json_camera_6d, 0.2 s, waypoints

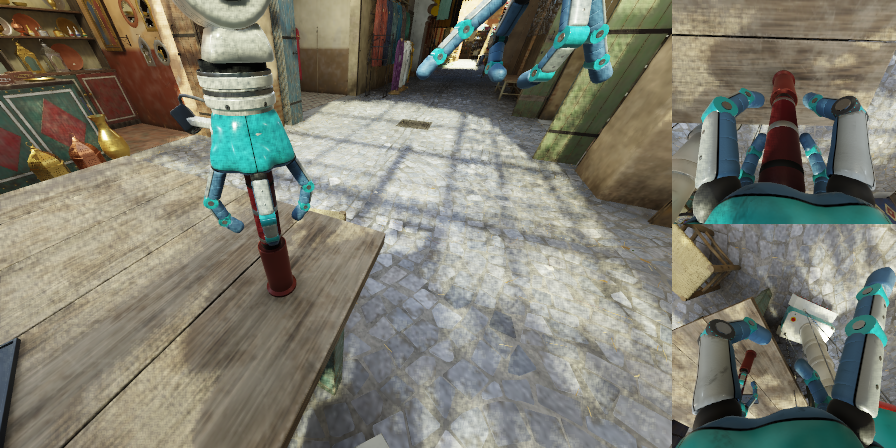R 194 -157 251, 0 78 62, -4 62 -78, 39, tips 0 -26 111, 93 0 111, 0 26 111, -96 0 108. L -87 -9 285, -1 78 63, -34 -59 73, 59, tips 0 36 123, 36 0 123, 0 -37 123, -36 0 124. Base. Head -20 38. Camera 312, 0 -78 -62
{"right": {"position": [0.194, -0.157, 0.251], "rotation": [0.999, 0.026, -0.033, -0.042, 0.623, -0.781], "gripper": 0.039, "thumb": [0.000, -0.026, 0.111], "index": [0.093, 0.000, 0.111], "middle": [0.000, 0.026, 0.111], "ring": [-0.096, 0.000, 0.108]}, "left": {"position": [-0.087, -0.009, 0.285], "rotation": [-0.939, 0.207, -0.275, -0.344, -0.592, 0.729], "gripper": 0.059, "thumb": [0.000, 0.036, 0.123], "index": [0.036, 0.000, 0.123], "middle": [0.000, -0.037, 0.123], "ring": [-0.036, 0.000, 0.124]}, "base": [0.000, 0.000, 0.000], "head": [-0.350, 0.668]}

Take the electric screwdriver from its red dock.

{"right": {"position": [0.194, -0.157, 0.251], "rotation": [0.999, 0.027, -0.033, -0.042, 0.623, -0.781], "gripper": 0.039, "thumb": [0.000, -0.025, 0.111], "index": [0.096, 0.000, 0.109], "middle": [0.000, 0.027, 0.112], "ring": [-0.096, 0.000, 0.108]}, "left": {"position": [-0.087, -0.008, 0.285], "rotation": [-0.939, 0.207, -0.275, -0.344, -0.592, 0.729], "gripper": 0.050, "thumb": [0.000, 0.031, 0.124], "index": [0.031, 0.000, 0.123], "middle": [0.000, -0.032, 0.123], "ring": [-0.031, 0.000, 0.123]}, "base": [0.000, 0.000, 0.000], "head": [-0.348, 0.668]}
